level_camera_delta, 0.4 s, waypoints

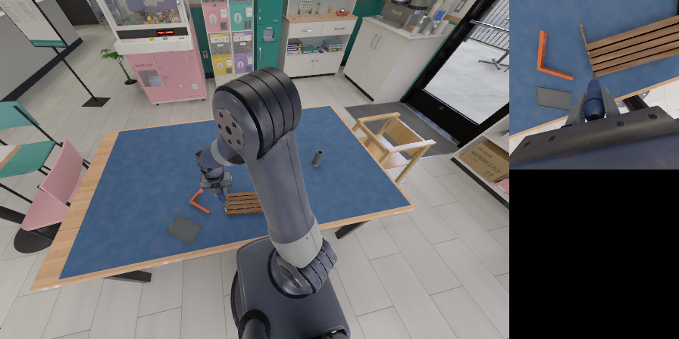R -142 630 349, 0 100 0, 100 0 10, 30. Base. Camera 835, 0 80 60, 100 0 0

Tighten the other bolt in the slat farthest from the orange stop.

R500505500500500500470 B500500500
